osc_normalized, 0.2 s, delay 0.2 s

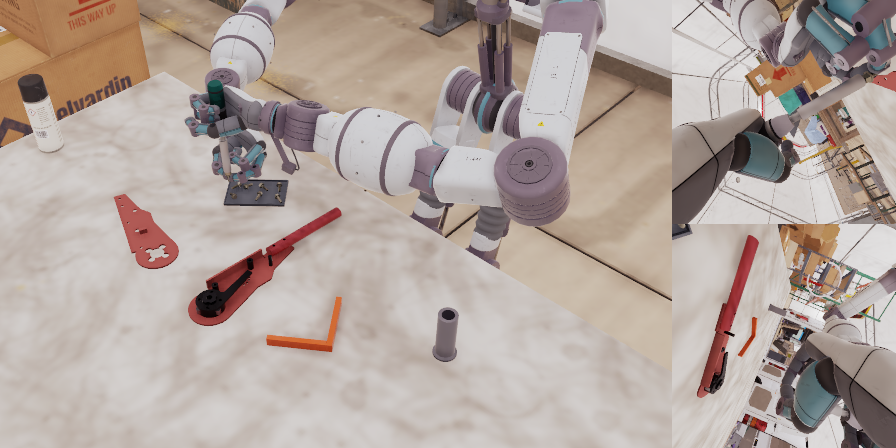R 594 -201 953, 91 37 -20, -38 93 3, 0, tips 25 51 133, 27 68 135, 9 56 79. L 659 -230 1122, 88 -48 0, 48 87 -9, 0, tips 47 -76 128, 30 -50 81, 8 -50 80. Base. Camera 1337 900 1970, -52 -54 -66, -70 71 -3

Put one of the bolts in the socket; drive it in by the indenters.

[0.000, 0.000, 0.000, 0.000, 0.000, 0.000, 0.99, 0.000, 0.000, 0.000, 0.000, 0.000, 0.000, 0.000, 0.000, 0.000, -0.006, 0.003, -0.010, 0.000, 0.000, 0.000, 1.00, 0.000, 0.000, 0.000, 0.000, 0.000, 0.000, 0.000, 0.000, 0.000, 0.000, 0.000, 0.000]
